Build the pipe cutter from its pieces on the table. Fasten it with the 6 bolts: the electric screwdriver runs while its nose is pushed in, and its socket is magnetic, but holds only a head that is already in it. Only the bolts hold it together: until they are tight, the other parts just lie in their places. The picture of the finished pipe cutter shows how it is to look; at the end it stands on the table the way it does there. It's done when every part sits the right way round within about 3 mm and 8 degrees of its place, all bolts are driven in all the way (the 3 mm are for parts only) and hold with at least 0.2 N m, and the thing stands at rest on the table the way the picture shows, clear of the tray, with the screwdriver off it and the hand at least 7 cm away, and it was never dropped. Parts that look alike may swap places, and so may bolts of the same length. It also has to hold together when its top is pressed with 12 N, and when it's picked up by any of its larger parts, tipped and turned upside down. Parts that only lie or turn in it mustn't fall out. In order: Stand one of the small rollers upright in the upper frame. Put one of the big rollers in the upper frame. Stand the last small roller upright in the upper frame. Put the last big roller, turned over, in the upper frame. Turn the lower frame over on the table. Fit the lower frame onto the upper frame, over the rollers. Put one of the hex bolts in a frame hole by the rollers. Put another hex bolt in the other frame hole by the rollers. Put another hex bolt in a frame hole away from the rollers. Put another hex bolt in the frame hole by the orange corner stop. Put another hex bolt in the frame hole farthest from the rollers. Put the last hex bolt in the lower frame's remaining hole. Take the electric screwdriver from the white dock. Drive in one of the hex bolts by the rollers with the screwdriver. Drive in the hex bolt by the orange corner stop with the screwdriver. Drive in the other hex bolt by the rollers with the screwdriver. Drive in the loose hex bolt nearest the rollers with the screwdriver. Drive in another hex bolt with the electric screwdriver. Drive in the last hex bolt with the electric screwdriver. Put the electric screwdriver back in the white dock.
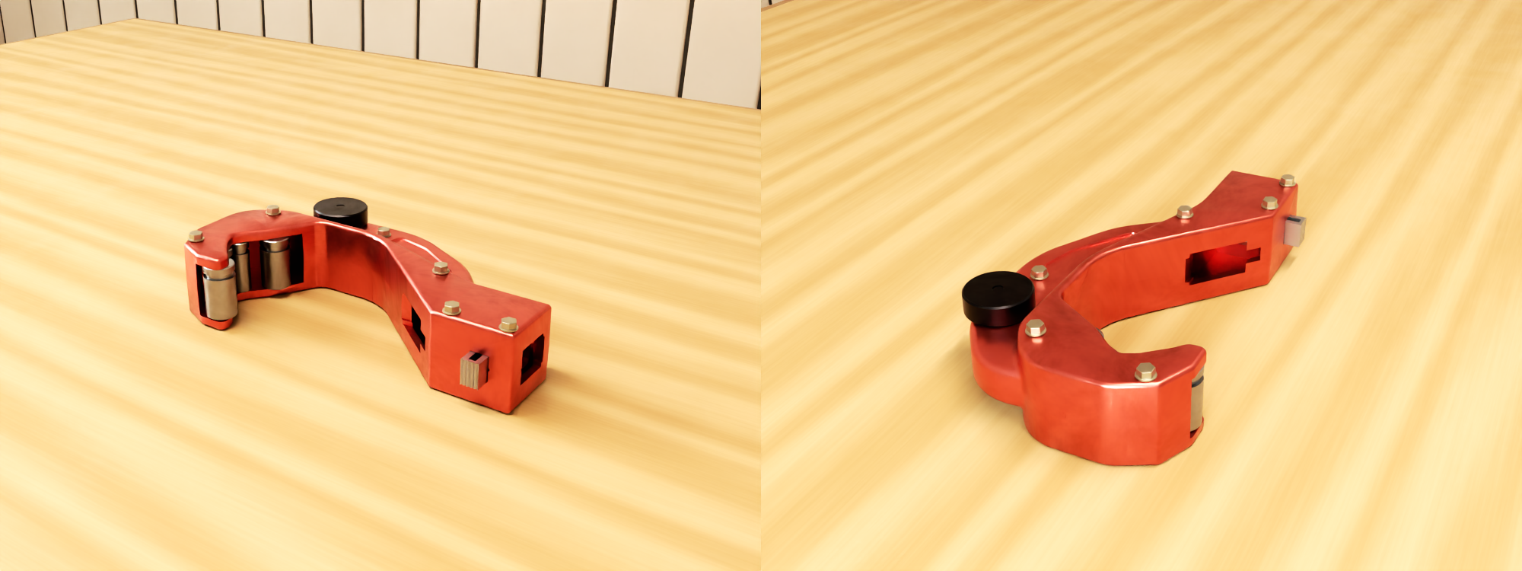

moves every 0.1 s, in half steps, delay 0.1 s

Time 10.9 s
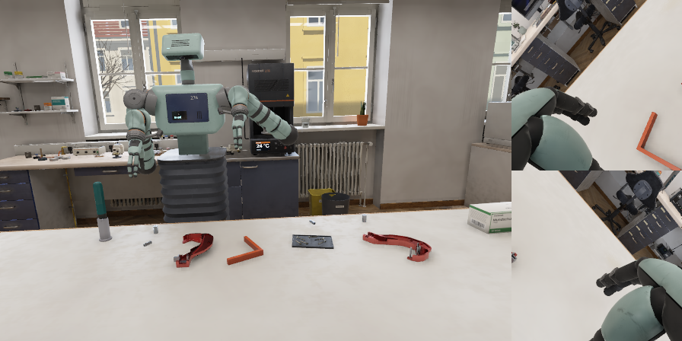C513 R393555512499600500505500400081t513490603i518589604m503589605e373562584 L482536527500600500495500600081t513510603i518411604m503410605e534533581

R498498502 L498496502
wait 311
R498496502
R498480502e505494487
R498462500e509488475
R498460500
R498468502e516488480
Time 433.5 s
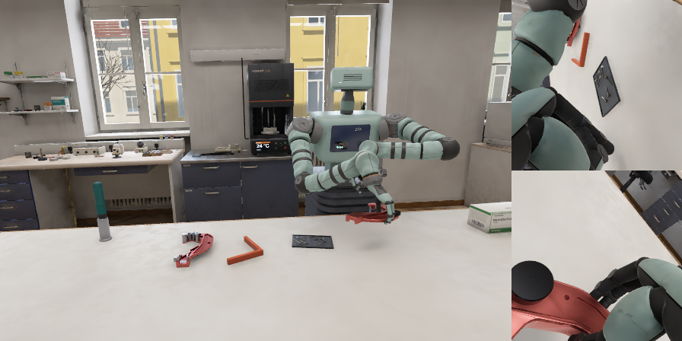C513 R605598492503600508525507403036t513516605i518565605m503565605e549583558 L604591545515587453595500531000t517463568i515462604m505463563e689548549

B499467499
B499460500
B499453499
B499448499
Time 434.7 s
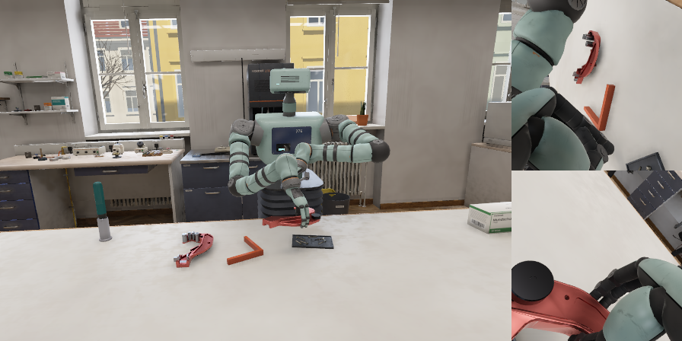C513 R531598489503600508524507403036t513516605i518565605m503565605e479583556 L530591542515587452595500530000t517463568i515462604m505463563e619548546

B499433498
B499435499
B499439499
B499444499
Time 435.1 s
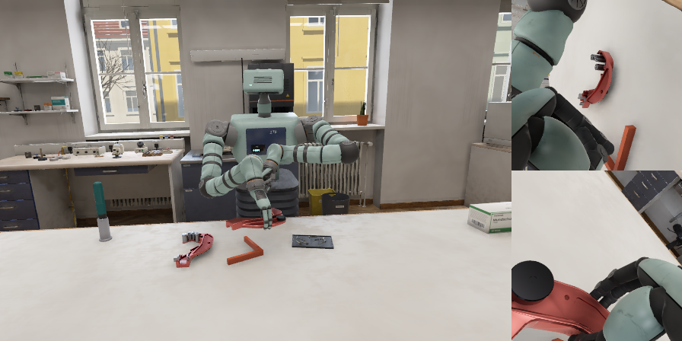C513 R501598488503600508523507403036t513516605i518565605m503565605e449583555 L500591541515587452596499530000t517463568i515462604m505463563e589548544

B499450499
B499456500
B500462500
B500469499
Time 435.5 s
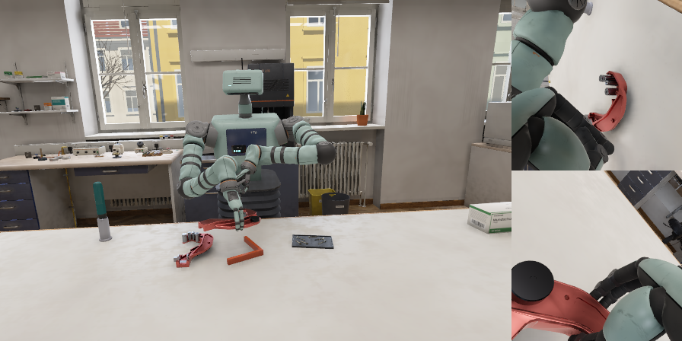C513 R479598488503600508523507403036t513516605i518565605m503565605e427583555 L479591540515587452596499529000t517463568i515462604m505463563e566548544

B499477499
B500485500
Rt503522494 B500493500
hold
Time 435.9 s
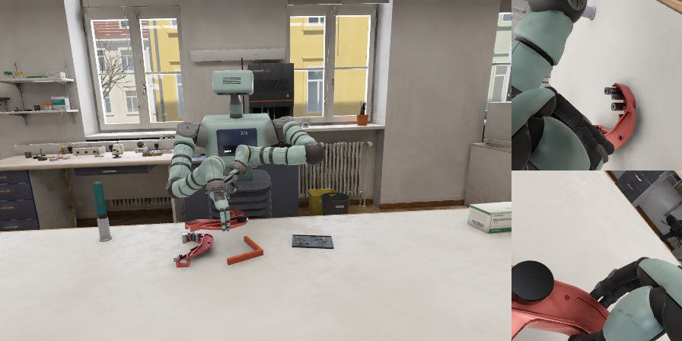C513 R470598488504600508523507403036t513516605i518565605m503565605e416583555 L470591540515587452596499529000t517463568i515462604m505463563e556548543

hold
Rt502522494
hold
hold
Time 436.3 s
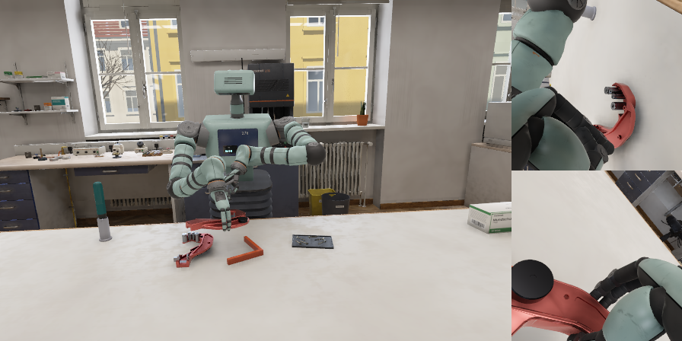C513 R471598488503600508523507403036t514516605i518565605m503565605e415583555 L470591540515587452596500529000t517463568i515462604m505463563e555548543

hold
Rt501522494
hold
hold
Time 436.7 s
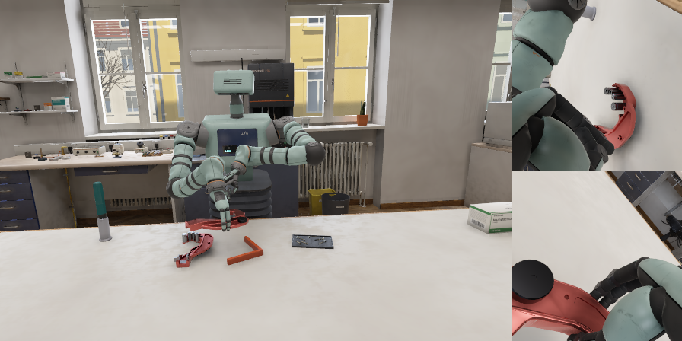C513 R470598488503600508523507403036t513516605i518565605m503565605e415583555 L470591540515587452596500529000t517463568i515462604m505463563e555548543

hold
hold
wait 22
R495480505500494500500
R487462508500484500500
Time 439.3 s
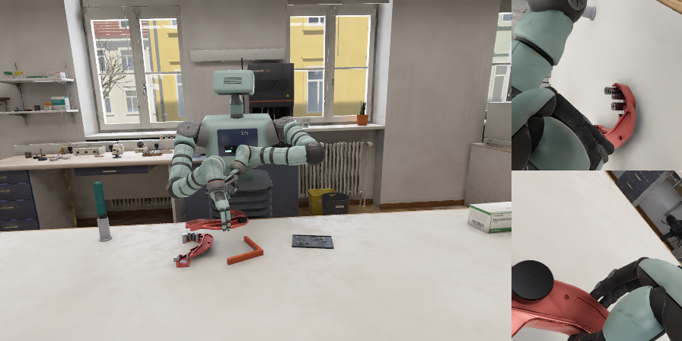C513 R471598488503600508523507403036t513516605i518565605m503565605e415583555 L470591540515587452596500529000t517463568i515462604m505463563e555548543

R481444510502474500500
R477432511502468500500
R473434513502466500500
R472442515502466500500
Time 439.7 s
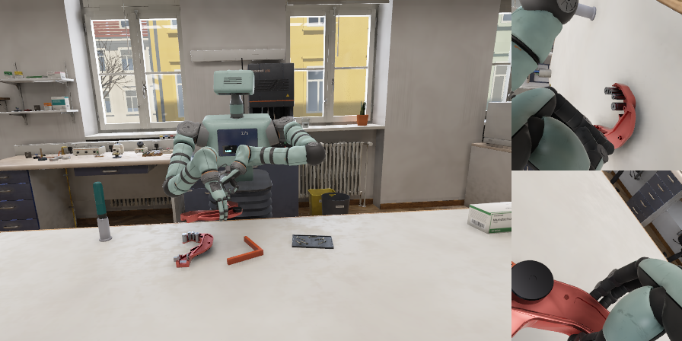C513 R467588489502600508540507408036t513516605i518565605m503565605e411580552 L470591540515587452596500529000t517463568i515462604m505463563e555548543

R472460515502466500500
R473478513502464500500
R475494513504464500500 L494498501494500503500
R475502513504466500500 L486500500487502508500
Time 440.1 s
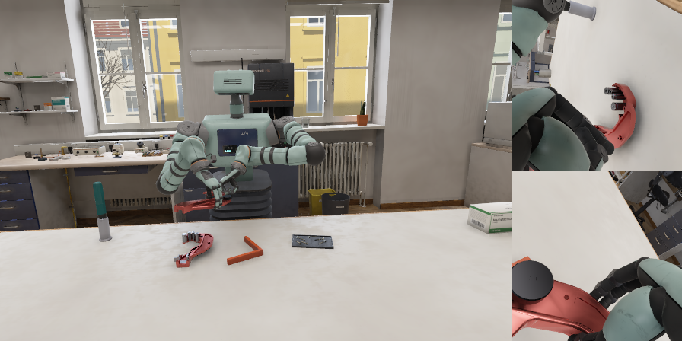C513 R461580492500600509562507422036t513516605i518565605m503565605e406576550 L470591540515587452596500529000t517463568i515462604m505463563e555548543

R474522515502466500500 L476502499482502514500
R468548518502466500500 L469502496476502517500
R468564520502466500500e492536531 L467502496472504517500
R472568517502466500500 L466502498472504517500
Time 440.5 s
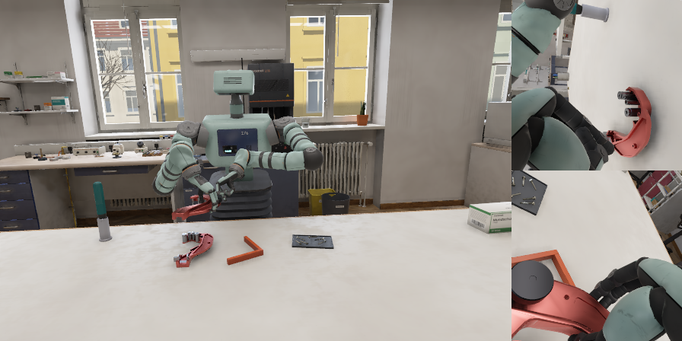C513 R454586495498599510580508441036t513516605i518565605m503565605e401579554 L465592539507581441595512527000t517463568i515462604m505463563e553555544

R479566513502472500500 L468502498472504519500
R487558508502482502500 L471504495472504519500
R495542505500492502500 L478516499478504515500
R500526502 L484526502485502508500e489516507
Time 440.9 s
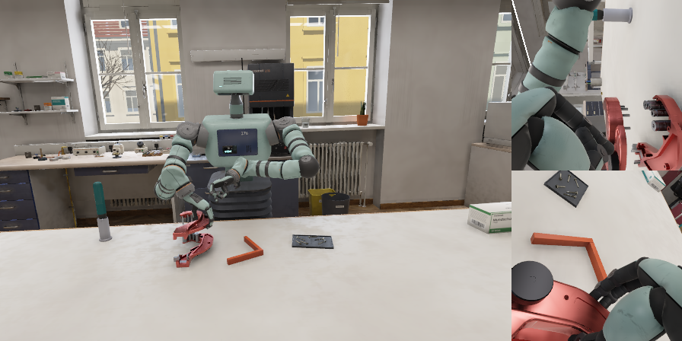C513 R449601498496599511591508459036t513516605i518565605m503565605e400586560 L457593537495567426593530520000t517463568i515462604m505463563e550563547

R502512502 L492528501491500505500
L498522500
L500514502
hold
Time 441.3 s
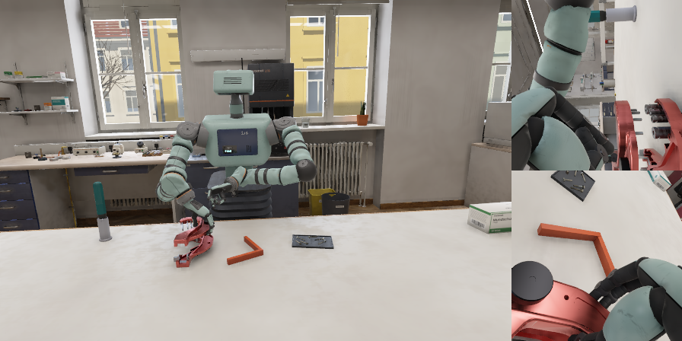C513 R449606498496599510591508460036t513516605i518565605m503565605e401587562 L455599536492561421592536517000t517463568i515462604m505463563e548567549

hold
hold
hold
hold
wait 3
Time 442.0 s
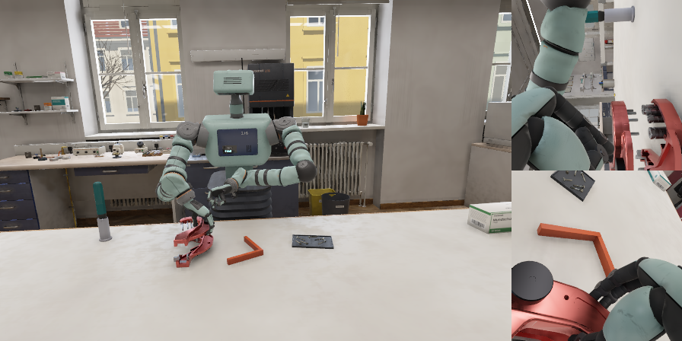C513 R449606498496599510591508460036t513516605i518565605m503565605e401587562 L455599536491561421592535517000t517463568i515462604m505463563e548568549

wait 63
Rt503522494
hold
R503498506502500502500i500484496
R505504507504502502500
R505508505t502522494
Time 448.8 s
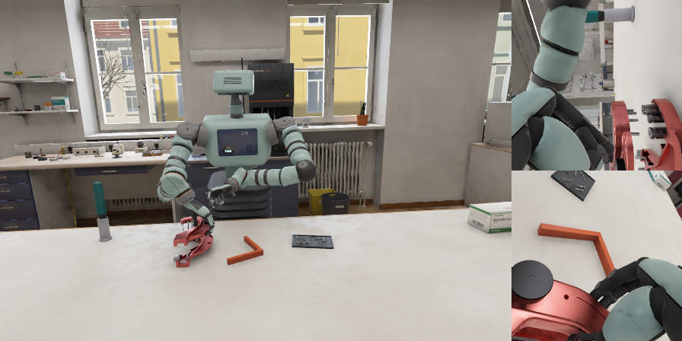C513 R449606498496599511591509460036t513516605i518565605m503565605e401587562 L455599536491561421592535517000t517463568i515462604m505463563e548568549

R504508503
R504506502
R502502502
hold
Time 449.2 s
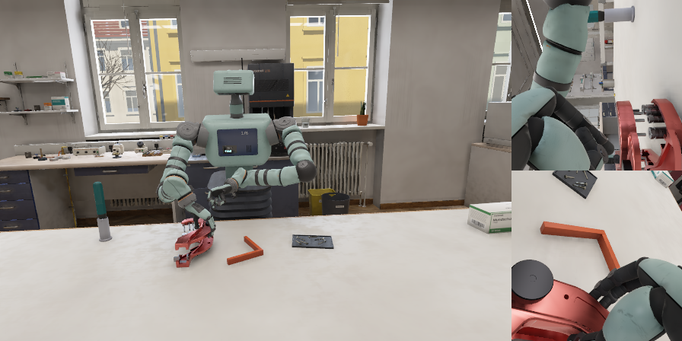C513 R450609498496599512591509459036t513516605i518564605m503565605e402588562 L455599536491561421592535517000t517463568i515462604m505463563e548568549

hold
hold
hold
hold
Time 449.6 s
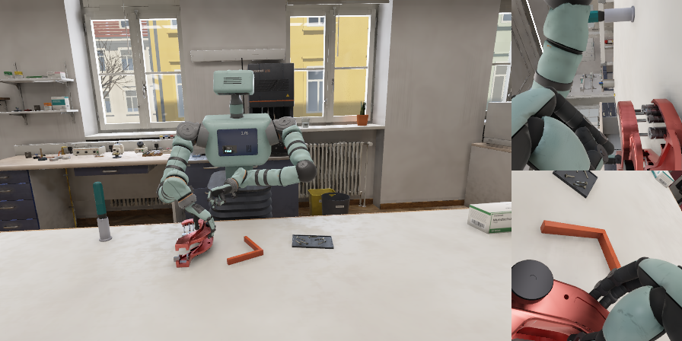C513 R450609498496599512591509459036t513516605i518564605m503565605e402588563 L455599536491561421592535517000t517463568i515462604m505463563e548568549

hold
hold
hold
hold
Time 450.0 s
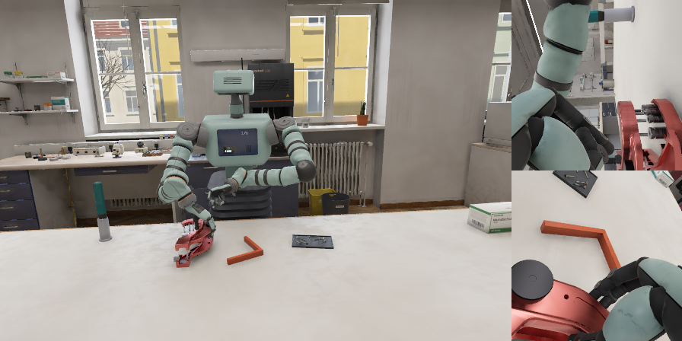C513 R450609498496599512591509459036t513516605i518564605m503565605e402588563 L455599536491561421592535517000t517463568i515462604m505463563e548568549

hold
hold
hold
Rt501522495
hold
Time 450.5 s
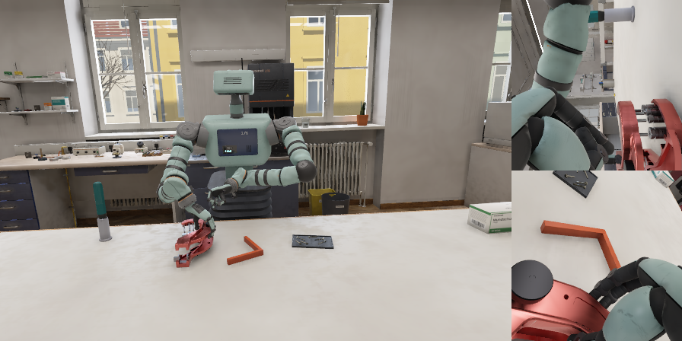C513 R450609498496599512591509459036t513516605i518564605m503565605e402588563 L455599536491561421592535517000t517463568i515462604m505463563e548568549

hold
Rt502522494i499485497
hold
hold
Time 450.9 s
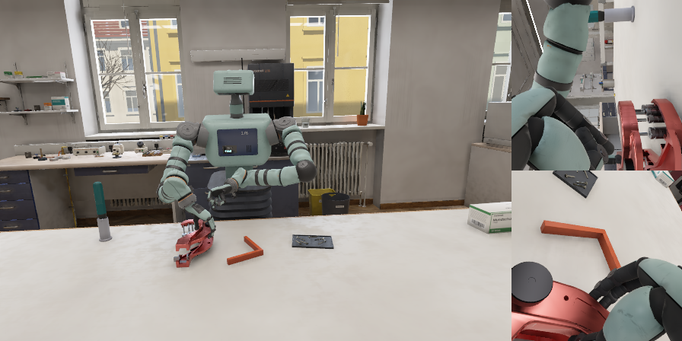C513 R450609498496599512591509459036t512516605i518564605m503565605e402588563 L455599536491561421592535517000t517463568i515462604m505463563e548568549

hold
hold
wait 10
Rt503522494
hold
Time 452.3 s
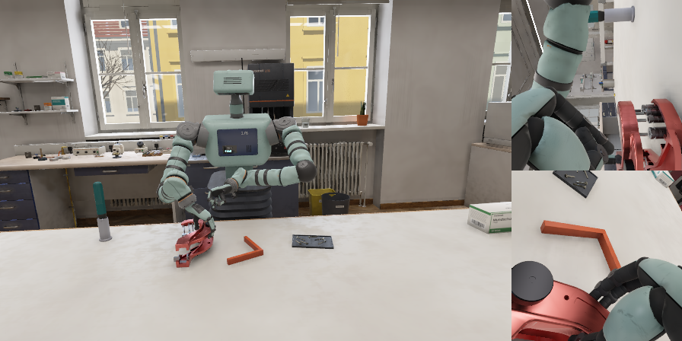C513 R450609498496599512591509459036t513516605i518564605m503565605e402588563 L455599536491561421592535517000t517463568i515462604m505463563e548568549

hold
R500498502502502500500
R498500502502504502500e508504503
R498502502500502502500
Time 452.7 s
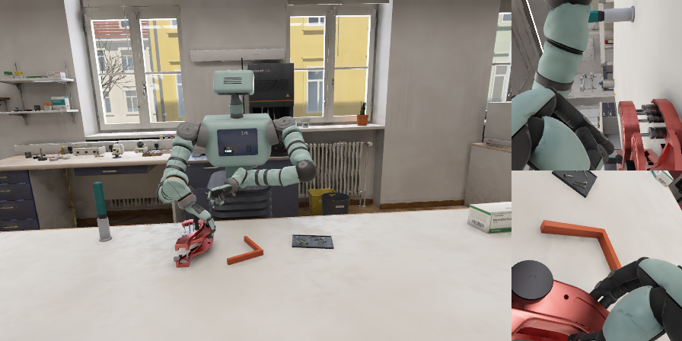C513 R450610498496599513590509458036t513516605i518565605m503565605e402588563 L455599536491561421592535517000t517463568i515462604m505463563e548568549

R500504502
R502502502
R502500502
hold
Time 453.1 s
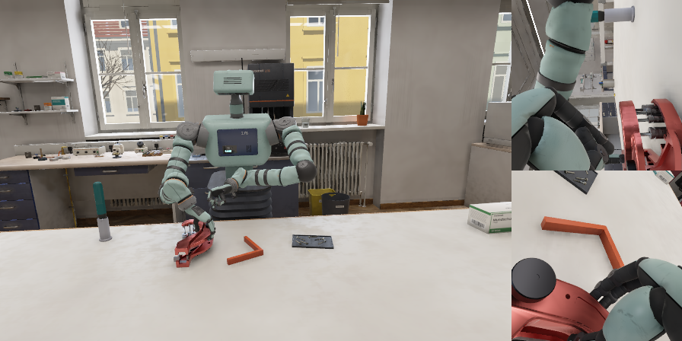C513 R450611498495599513590510458036t513516605i518565605m503565605e403589563 L455599536491561421592535517000t517463568i515462604m505463563e548568549

hold
hold
hold
hold
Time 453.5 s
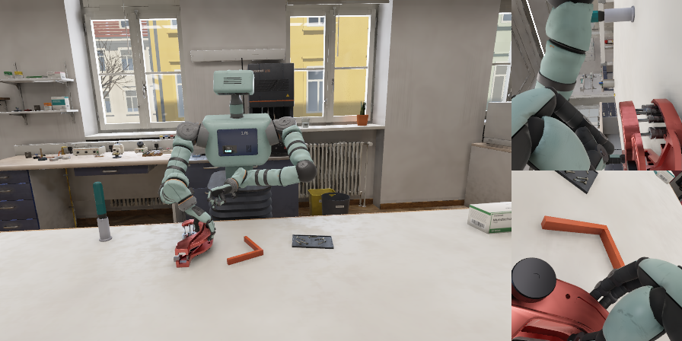C513 R450611498495599513590510458036t513516605i518565605m503565605e403589563 L455599536491561421592535517000t517463568i515462604m505463563e548568549

hold
hold
hold
Rt502521494
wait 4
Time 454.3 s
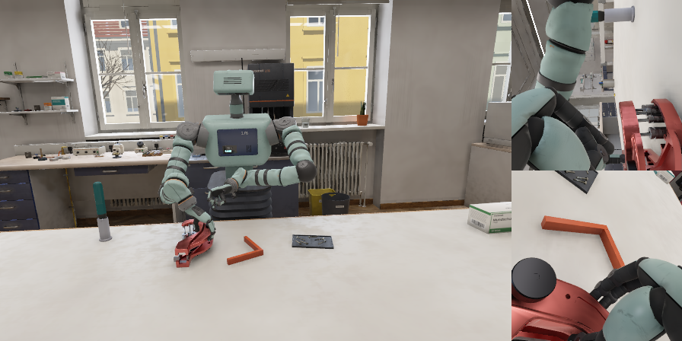C513 R450611498495599513590510458036t513516604i518565605m503565605e403589563 L455599536491561421592535517000t517463568i515462604m505463563e548568549

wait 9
Rt501521495
hold
hold
Rm501493498
hold
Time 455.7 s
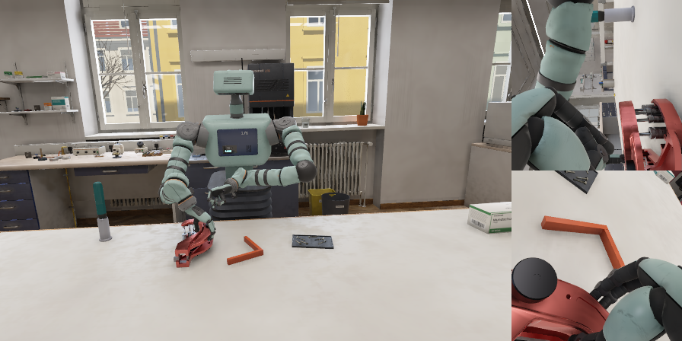C513 R450611498495599513590510458036t513516605i518565605m503565605e403589563 L455599536491561421592535517000t517463568i515462604m505463563e548568549

hold
Rt502522494
hold
hold
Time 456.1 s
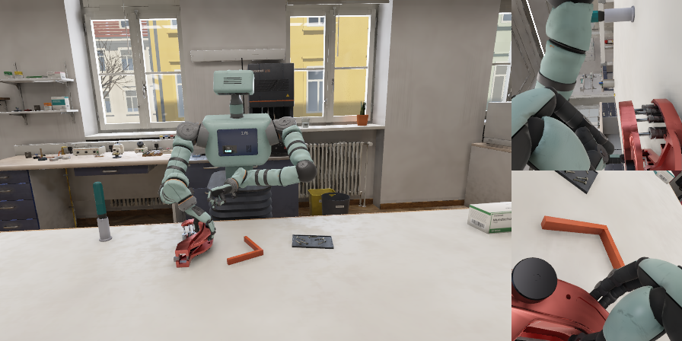C513 R450611498495599513590510458036t513516605i518565605m504565605e403589563 L455599536491561421592535517000t517463568i515462604m505463563e548568549

hold
Rt503521495
R500492504
R498488504498500500500
R498484502498498500500
